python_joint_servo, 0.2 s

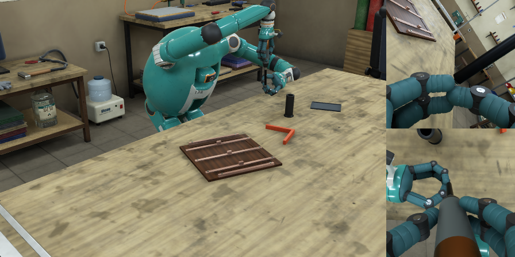R joints 144 32 -70 75 -67 103 -16, 467 76 285, 0 5 -100, 8 -100 -5, 20, tips 0 -19 145, 12 17 146, -12 20 146. L joints 51 64 -21 110 -37 52 -115, 457 84 135, -4 -100 -8, -63 -4 78, 0, tips 0 5 129, 12 -5 130, -12 -4 131. Torso joints 341. Base. Camera 1660 -1545 813, -66 63 -41, 69 72 -1
right.servo_j([2.505, 0.560, -1.223, 1.303, -1.177, 1.795, -0.275])
right.gripper.move(0.020)
right.move_thumb(0.000, -0.019, 0.145)
right.move_index(0.012, 0.017, 0.146)
right.move_middle(-0.012, 0.020, 0.146)
left.servo_j([0.892, 1.117, -0.375, 1.915, -0.648, 0.907, -2.000])
left.gripper.move(0.000)
left.move_thumb(0.000, 0.005, 0.129)
left.move_index(0.012, -0.005, 0.130)
left.move_middle(-0.012, -0.004, 0.131)
torso.move(0.341)
base.move(0.000, 0.000, 0.000)

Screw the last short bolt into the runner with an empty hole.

right.gripper.move(0.005)
right.move_thumb(0.000, -0.002, 0.137)
right.move_index(0.012, 0.005, 0.142)
right.move_middle(-0.012, 0.002, 0.140)
left.servo_j([0.893, 1.119, -0.374, 1.914, -0.647, 0.908, -2.000])
left.move_thumb(0.000, 0.004, 0.128)
left.move_index(0.012, -0.003, 0.130)
left.move_middle(-0.012, -0.003, 0.130)
